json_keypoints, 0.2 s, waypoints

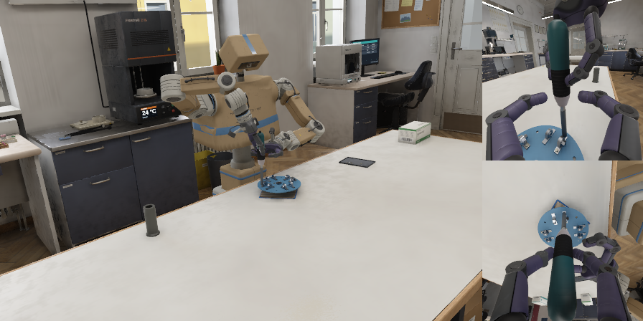R 405 -223 191, 13 35 -93, -94 34 0, 24, tips 0 -19 145, 0 21 145. L 394 -206 165, 43 -91 1, -91 -43 0, 44, tips 0 31 130, 0 -30 131. Base. Camera 1536 -1215 643, -75 59 -31, 63 77 -7
{"right": {"points": [389.3, -266.0, 302.1, 425.3, -231.0, 190.9, 384.1, -215.9, 191.0], "thumb": [0.0, -19.4, 145.4], "index": [0.0, 21.1, 145.4]}, "left": {"points": [343.3, -97.3, 164.0, 365.3, -219.5, 165.1, 423.3, -192.3, 164.9], "thumb": [0.0, 30.5, 130.1], "index": [0.0, -30.1, 130.7]}, "base": [0.0, 0.0, 0.000]}

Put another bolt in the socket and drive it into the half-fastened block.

{"right": {"points": [389.3, -266.4, 302.9, 418.4, -228.8, 191.8, 391.1, -218.8, 191.8], "thumb": [0.0, 8.0, 132.3], "index": [0.0, -19.8, 122.5]}, "left": {"points": [351.5, -113.6, 163.5, 373.5, -235.9, 164.4, 431.8, -208.4, 164.2], "thumb": [0.0, 30.3, 130.0], "index": [0.0, -29.6, 130.5]}}
